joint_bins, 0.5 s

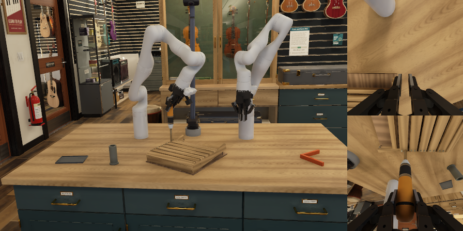R joints 46 33 -4 81 8 99 9, 315 -90 255, -28 -47 -84, 87 -50 -1, 31. L joints -66 26 -96 129 31 58 162, 296 294 195, 0 -1 -100, 50 87 -1, 14. Camera 2002 176 633, -96 -14 -24, -14 99 -4

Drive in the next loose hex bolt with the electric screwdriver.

128 126 128 123 128 135 129 64 128 128 128 128 128 128 128 42
